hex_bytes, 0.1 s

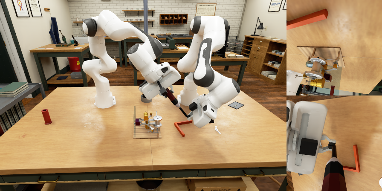R 123 352 754, 61 79 2, -79 61 -2, 28. L 248 499 757, -60 76 24, -18 16 -97, 2. Camera 674, -1 43 90, 100 1 0

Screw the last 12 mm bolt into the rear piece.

800800800800800800FFF81A80280D800800800FFF
